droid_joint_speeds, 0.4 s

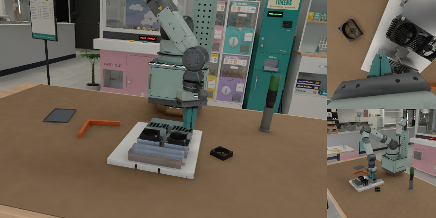R joints 20 58 48 122 -76 40 -133, 377 94 88, 0 0 -100, 59 -81 0, 6. Camera 1210 152 428, -93 -17 -33, -20 98 7

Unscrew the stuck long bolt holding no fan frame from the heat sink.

[-0.01, 0.01, -0.01, -0.01, -0.01, 0.00, 0.01, 0.78]
